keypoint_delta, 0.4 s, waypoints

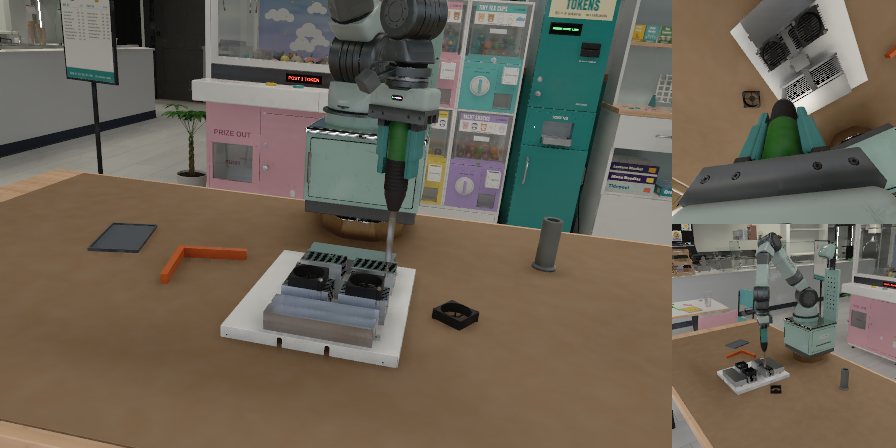R 109 189 827, 0 100 0, -82 0 57, 37. Camera 428, 2 33 94, 100 -7 0

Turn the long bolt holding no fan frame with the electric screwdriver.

R500499501453499512545499487
